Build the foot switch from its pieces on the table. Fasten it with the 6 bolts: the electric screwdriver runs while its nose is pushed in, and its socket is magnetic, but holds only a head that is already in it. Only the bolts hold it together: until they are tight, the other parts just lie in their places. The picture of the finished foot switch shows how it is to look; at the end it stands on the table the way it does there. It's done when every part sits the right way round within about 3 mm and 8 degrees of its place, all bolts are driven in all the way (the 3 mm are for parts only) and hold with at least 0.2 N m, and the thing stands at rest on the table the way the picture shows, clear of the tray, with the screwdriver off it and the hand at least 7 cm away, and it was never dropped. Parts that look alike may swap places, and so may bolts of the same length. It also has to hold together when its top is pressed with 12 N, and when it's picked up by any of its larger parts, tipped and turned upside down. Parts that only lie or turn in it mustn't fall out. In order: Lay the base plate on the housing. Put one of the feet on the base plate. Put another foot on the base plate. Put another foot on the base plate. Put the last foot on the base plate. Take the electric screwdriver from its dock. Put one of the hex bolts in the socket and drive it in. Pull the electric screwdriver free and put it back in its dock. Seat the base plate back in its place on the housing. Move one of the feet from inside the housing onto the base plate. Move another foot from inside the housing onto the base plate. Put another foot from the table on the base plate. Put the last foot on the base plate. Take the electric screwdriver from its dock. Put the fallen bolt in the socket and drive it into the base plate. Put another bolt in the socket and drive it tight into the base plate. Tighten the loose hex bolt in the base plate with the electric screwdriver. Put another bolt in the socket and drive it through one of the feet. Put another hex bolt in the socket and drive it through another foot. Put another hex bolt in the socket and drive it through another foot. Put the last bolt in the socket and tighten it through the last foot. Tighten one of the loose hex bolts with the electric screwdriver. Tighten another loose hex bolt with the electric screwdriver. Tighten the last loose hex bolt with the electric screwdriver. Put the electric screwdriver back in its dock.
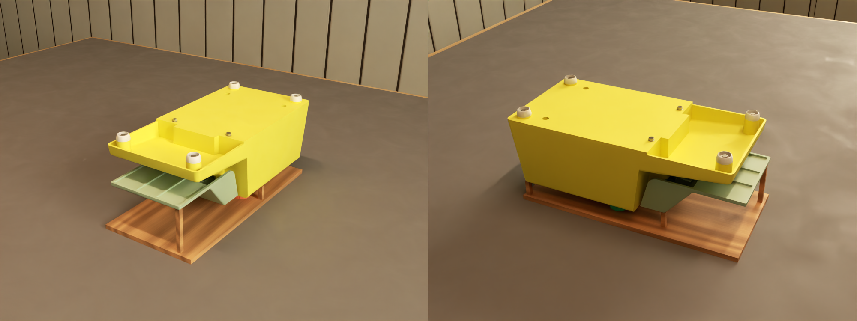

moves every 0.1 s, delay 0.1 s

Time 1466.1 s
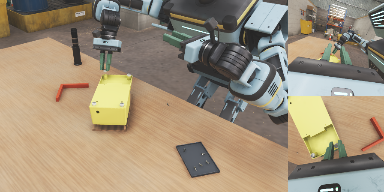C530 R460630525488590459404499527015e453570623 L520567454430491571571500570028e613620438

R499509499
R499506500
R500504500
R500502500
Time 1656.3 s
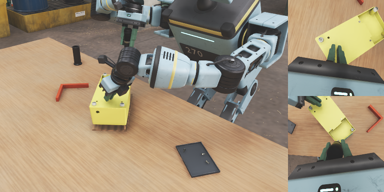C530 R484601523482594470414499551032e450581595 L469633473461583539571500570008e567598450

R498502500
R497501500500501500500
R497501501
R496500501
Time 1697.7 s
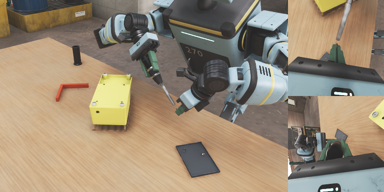C530 R509606469527558423441573534032e457608570 L531634451461583540571499570002e629602431

R504505497
R504505497
R504504498
R503503498
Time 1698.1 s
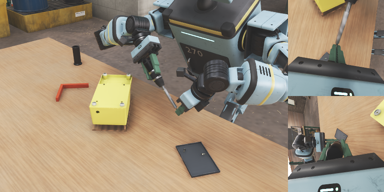C530 R511609468527558423441573535032e458609569 L531634451461583540571499570002e629602431

R503502498
R503503498
R504503497
R504503497
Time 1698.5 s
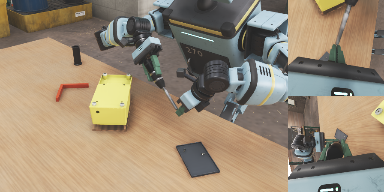C530 R512610467527558423441573535032e458609569 L532635450462584540571499571002e629602431

R504503496
hold
hold
R502501498
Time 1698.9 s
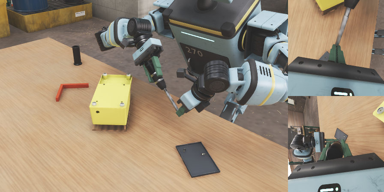C530 R512610467527559424441573535032e459610568 L532635450462584539571499571002e629602431

hold
R502501498499500499500
hold
hold
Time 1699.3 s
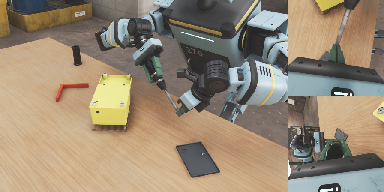C530 R512610466527559424440573535032e459610567 L532635450462584539571499571002e629602431

hold
hold
hold
hold
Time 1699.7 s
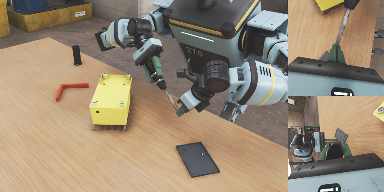C530 R512610466527558423440573534032e459610567 L532635450462584539571499571002e629602431

hold
hold
hold
hold
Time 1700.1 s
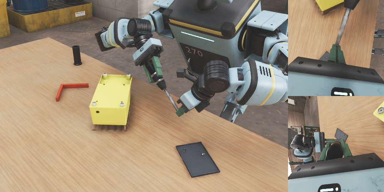C530 R512610466527558423441573534032e459610568 L532635450462584540571499571003e629602431

hold
R501501499
R500499500
R499498501 L498498503500500501512
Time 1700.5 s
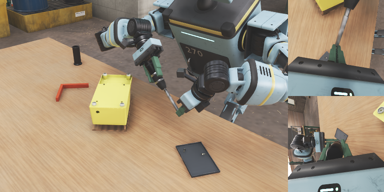C530 R512610467527558423441573534032e459610568 L532635450462584540571499571003e629602431

hold
hold
R500499499
hold
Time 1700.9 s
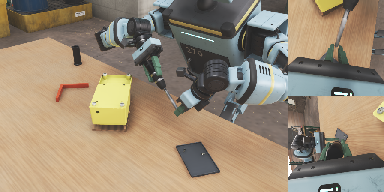C530 R512610467527558423441573534032e459610568 L531634451461583539571499571015e629602431

hold
hold
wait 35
R499498502 L500501499
R496495505501500501500 L500502498
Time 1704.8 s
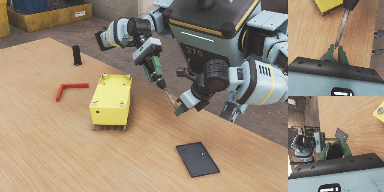C530 R512610467527558423441573534032e459610568 L531634451461583540571499571015e629602431

R490491510502501502500 L494501498
R485487516504501504500 L487498500
R477484524507502506500 L476493504
R471481529509503508500 L467489508500500500503
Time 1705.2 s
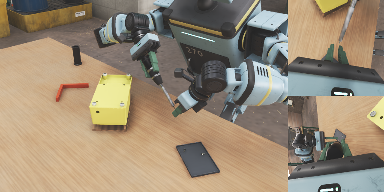C530 R508606471525561425439570537032e457606571 L529634450461583540571499571015e626602431

R467481533510503510500 L460487512e460492500
R466481537511503511500 L456485515500500501497
R465482538512503511500 L454485517
R465483538512503511500 L454486517
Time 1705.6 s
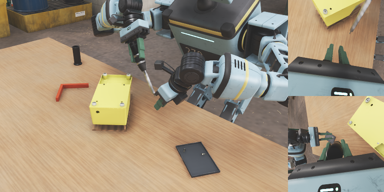C530 R495599485512575435432554550032e453595579 L512629455461583540571499570018e609599432

R464485539513503510500 L454489518500500500497
R463486539513503510500 L455492519
R463489539513502511500 L455496519500500501497
R463492539513502511500e499479527 L456501518
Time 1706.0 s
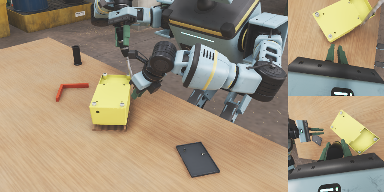C530 R479592502497586450428533561032e451585588 L492624463462583540571499570012e589596437

R464497538513503510500e500477531 L458508517e462497522
R466501536512503509500e501479531 L463514515
R473505529509502507500 L471514512
R480511522507501505500e501495519 L481521508
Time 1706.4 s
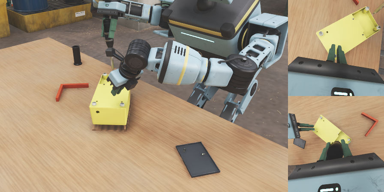C530 R464590518481593467427509567032e451576600 L474626470461583540571500570008e572595447

R488508512504501504500 L488514504
R495504506502501502500e501495508 L495509501
R499503503 L499505500
R500500501 L500502500
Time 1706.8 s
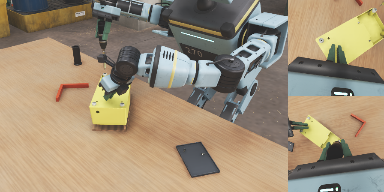C530 R458594525476594474427500569032e451574606 L468633473461583540571500570008e566598451

hold
hold
hold
hold
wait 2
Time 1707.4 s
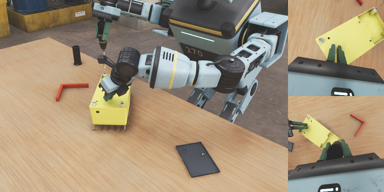C530 R458595525476594474428500569032e451574607 L468633473461583540571500570008e567598451

hold
hold
hold
hold
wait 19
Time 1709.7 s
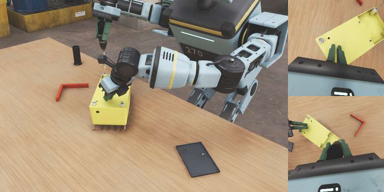C530 R458595525476594474428500569032e451574607 L468633473461583540571500570008e567598451

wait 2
R500501500
R500504500
R499507501
R499508501
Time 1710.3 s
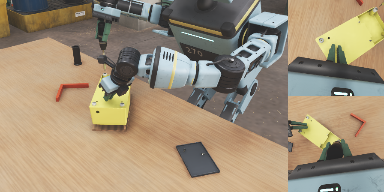C530 R458596525476594474428500569032e451575607 L468633473461583540571500570008e567598451

R499507500
R500506500
R500504501
R500502501
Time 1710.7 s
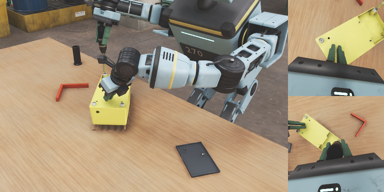C530 R458599525476594474427500569032e451576608 L468633473461583540571500570008e567598451

R500501500
R500501500
hold
hold
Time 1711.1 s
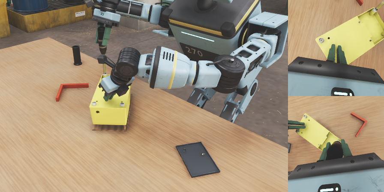C530 R458600525476594474428500569032e450577608 L468633473461583540571500570008e567598451

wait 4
R501499500
hold
R501500500
R501501500
R500502501
R500502501
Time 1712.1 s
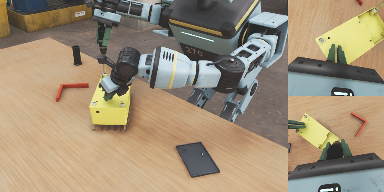C530 R458601525476594474428500569032e450577608 L468633473461583540571500570008e567598451

hold
hold
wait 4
R499500500
R499500499
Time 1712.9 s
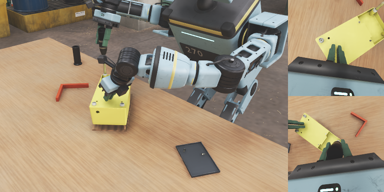C530 R458601526476594474428500569032e450577609 L468633473461583540571500570008e567598451

hold
R501500499
hold
R502500500
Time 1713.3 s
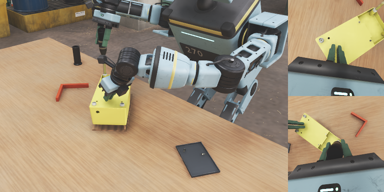C530 R458601525476594474428500569032e450578608 L468633473461583540571500570008e567598451

hold
R501500501
R501500502
R500500502
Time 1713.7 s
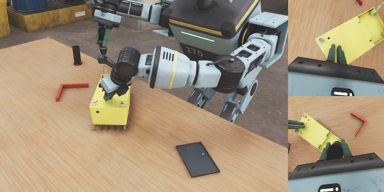C530 R458601525475593474428500569032e450577608 L468633473461583540571500570008e567598451

R499500501
hold
R499501499
R499500499
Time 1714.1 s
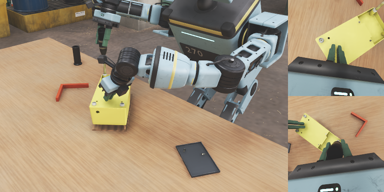C530 R458601526476593474427501569032e450578609 L468633473461583540571500570008e567598451

hold
R499500500
hold
hold
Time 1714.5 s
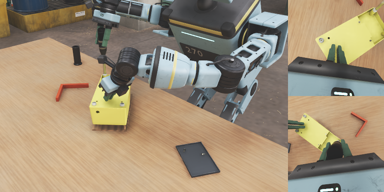C530 R458601525476594474427501569032e450578609 L468633473461583540571500570008e567598451

hold
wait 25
R500501500
R501501500
hold
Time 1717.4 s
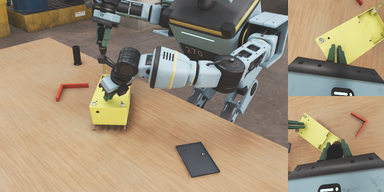C530 R458601525476594474428501569032e450578609 L468633473461583540571500570008e567598451

R502501499
hold
R502500499
hold
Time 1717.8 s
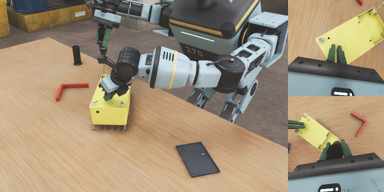C530 R458601525475593475428500569032e450577608 L468633473461583540571500570008e567598451

R501500500
hold
hold
hold
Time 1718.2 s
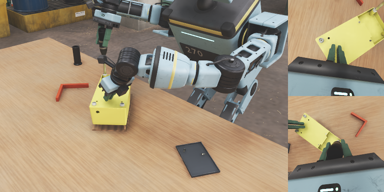C530 R458601525475593474428500569032e450577608 L468633473461583540571500570008e567598451

hold
Re497517492
R500501500 L500501500
R499503500 L500503500
